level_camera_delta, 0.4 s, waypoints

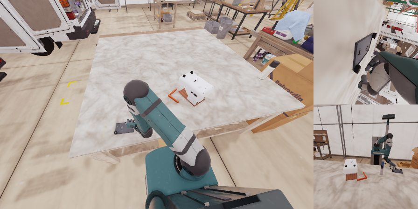R -198 762 411, -12 48 87, -99 4 -16, 7, tips 18 31 106, 18 62 108, 7 43 74. Base. Camera 801, 0 80 59, 100 0 0

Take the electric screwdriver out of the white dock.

R502497501452528509499t500501500i500500500m500499500 B500500500
